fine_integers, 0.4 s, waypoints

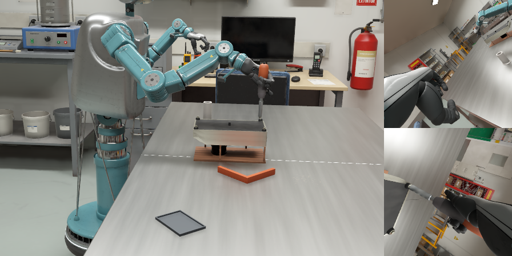R 676 -474 1001, 40 -80 -44, 86 49 -11, 0, tips 65 97 79, 21 31 72, 6 30 68. L 400 420 1012, 35 -24 -90, -74 52 -43, 15, tips 17 -25 106, 17 -68 108, 7 -44 74. Base. Camera 518 -2195 1323, -6 96 -26, 100 7 2
67624,-47409,100146,9983,18716,-7613,0,6487,9652,7909,2072,3066,7168,565,2999,6842,40028,42032,101217,-13312,25569,-5705,1535,1725,-2545,10641,1733,-6797,10765,653,-4363,7427,0,0,0

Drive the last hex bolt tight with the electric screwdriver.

67712,-47524,99790,9935,18597,-7700,0,6379,9622,7953,2181,3190,6527,545,3497,5884,40092,42017,101180,-13314,25570,-5699,1554,1722,-2515,10623,1745,-6721,10805,655,-4372,7368,1,-21,-1
